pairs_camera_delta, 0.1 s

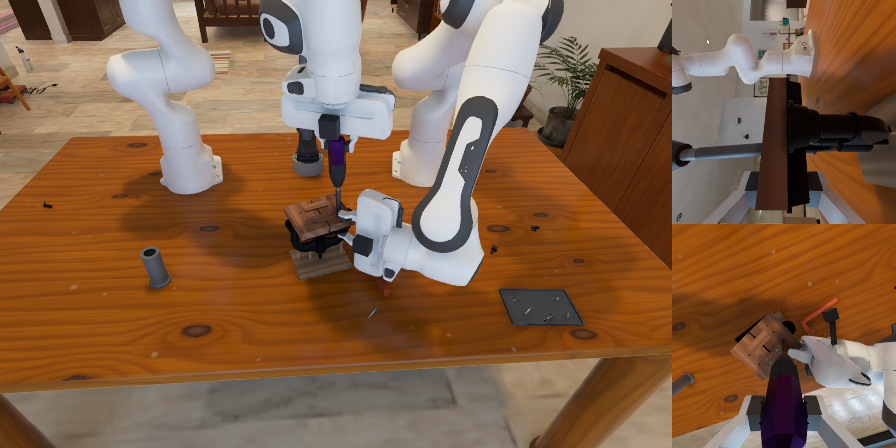R 3 -153 752, 4 68 73, 96 18 -23, 32. L 18 2 852, -88 -31 36, -1 77 63, 34. Camera 669, 1 -78 -63

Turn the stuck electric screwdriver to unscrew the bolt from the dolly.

R: position x=+0 y=+3 z=-1 rotation rx=-1.0 ry=-7.2 rz=-5.4 grip=-31 | L: position x=+1 y=+1 z=+0 rotation rx=-0.2 ry=+0.1 rz=-0.2 grip=-34
